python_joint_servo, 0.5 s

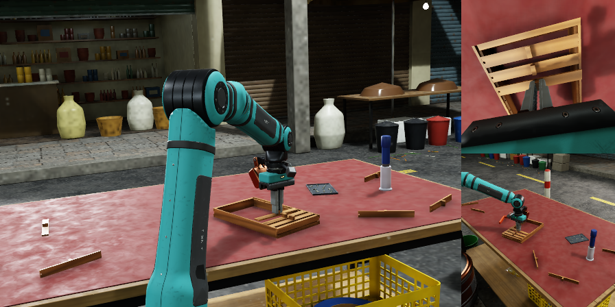R joints 54 13 100 0 69 -62, 471 -562 50, -1 4 -100, -14 99 4, 7. Base. Camera -815 353 532, 85 -50 -19, -51 -86 -5
arm.servo_j([0.945, 0.224, 1.748, 0.007, 1.197, -1.087])
arm.gripper.move(0.007)
base.move(0.000, 0.000, 0.000)

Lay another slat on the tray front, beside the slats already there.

arm.servo_j([0.942, 0.222, 1.762, -0.007, 1.162, -1.078])
arm.gripper.move(0.000)
